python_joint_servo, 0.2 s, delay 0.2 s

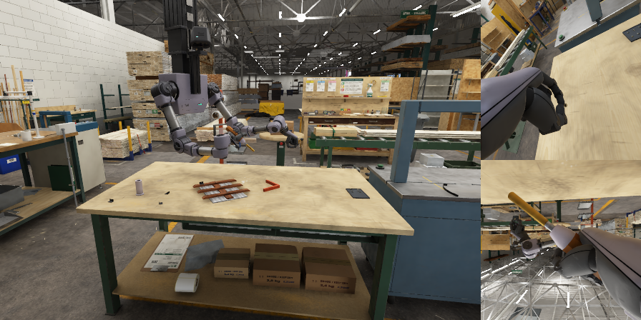R joints 17 -5 77 -90 95 -48, 480 27 1144, 27 80 54, -55 58 -59, 0, tips 35 63 103, 21 37 68, 5 36 68, -11 32 64, -25 30 61. L joints 29 12 74 -17 -79 49, 598 451 970, 0 0 -100, -61 -79 0, 0, tips 16 -41 108, 21 -51 109, 5 -44 67, -12 -41 59, -27 -39 54. Torso joints 553. Base. Camera 1394 -1284 1384, -57 78 -26, 81 59 0
right.servo_j([0.299, -0.082, 1.348, -1.571, 1.663, -0.844])
right.gripper.move(0.000)
right.move_thumb(0.035, 0.063, 0.103)
right.move_index(0.021, 0.037, 0.068)
right.move_middle(0.005, 0.036, 0.068)
right.move_ring(-0.011, 0.032, 0.064)
right.move_little(-0.025, 0.030, 0.061)
left.servo_j([0.500, 0.217, 1.297, -0.291, -1.371, 0.848])
left.gripper.move(0.000)
left.move_thumb(0.016, -0.041, 0.108)
left.move_index(0.021, -0.051, 0.109)
left.move_middle(0.005, -0.044, 0.067)
left.move_ring(-0.012, -0.041, 0.059)
left.move_little(-0.027, -0.039, 0.054)
torso.move(0.553)
base.move(0.000, 0.000, 0.000)

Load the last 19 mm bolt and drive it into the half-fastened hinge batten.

right.servo_j([0.307, -0.082, 1.344, -1.574, 1.662, -0.833])
right.move_thumb(0.034, 0.065, 0.102)
right.move_index(0.020, 0.044, 0.058)
right.move_middle(0.007, 0.046, 0.058)
right.move_ring(-0.010, 0.041, 0.053)
right.move_little(-0.025, 0.039, 0.047)
left.servo_j([0.509, 0.214, 1.287, -0.298, -1.369, 0.848])
left.move_thumb(0.017, -0.043, 0.107)
left.move_index(0.021, -0.048, 0.107)
left.move_little(-0.027, -0.038, 0.053)
base.move(-0.056, -0.020, 0.129)
